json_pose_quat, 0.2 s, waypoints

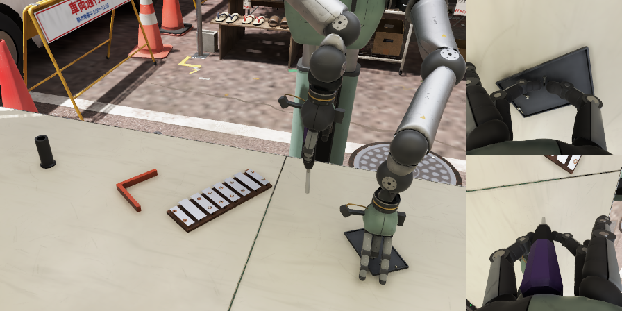R 593 20 226, -6 -6 -100, -100 6 6, 21, tips 0 -22 144, 23 87 142, 0 17 145, -23 78 145. L 660 198 7, 0 -6 -100, -100 -8 0, 6, tips 0 12 129, 23 -103 129, 0 -11 131, -23 -103 129. Base. Camera 1503 81 808, -80 -23 -56, -28 96 1
{"right": {"position": [0.593, 0.020, 0.226], "rotation": [0.043, 0.685, -0.728, 0.002], "gripper": 0.021, "thumb": [0.000, -0.022, 0.144], "index": [0.023, 0.087, 0.142], "middle": [0.000, 0.017, 0.145], "ring": [-0.023, 0.078, 0.145]}, "left": {"position": [0.660, 0.198, 0.007], "rotation": [0.022, 0.736, -0.677, 0.022], "gripper": 0.006, "thumb": [0.000, 0.012, 0.129], "index": [0.023, -0.103, 0.129], "middle": [0.000, -0.011, 0.131], "ring": [-0.023, -0.103, 0.129]}, "base": [0.000, 0.000, 0.000]}

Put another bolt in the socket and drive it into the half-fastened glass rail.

{"right": {"position": [0.593, 0.020, 0.227], "gripper": 0.006, "thumb": [0.000, 0.002, 0.133], "index": [0.023, 0.089, 0.140], "middle": [0.000, -0.016, 0.127]}, "left": {"position": [0.662, 0.200, 0.003], "rotation": [0.022, 0.736, -0.676, 0.022], "thumb": [0.000, 0.013, 0.129], "ring": [-0.023, -0.102, 0.129]}}
